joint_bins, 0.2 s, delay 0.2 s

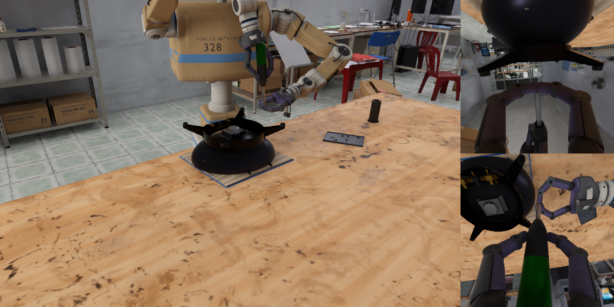R joints 125 -5 -99 85 -70 17 84, 416 31 271, 27 19 -94, -23 97 13, 26, tips 0 -22 146, 0 21 146. L joints 49 48 -86 112 5 1 -37, 409 43 143, 41 -89 -17, 91 42 0, 0, tips 0 7 130, 0 -6 130. Torso joints 457. Base. Camera 1518 -424 542, -86 26 -43, 30 96 0

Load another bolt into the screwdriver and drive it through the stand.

128 128 128 128 128 128 128 24 128 128 128 128 128 128 128 128 128 128 128 128 128 0 128 128 128 128 128 128 128 128 128 128
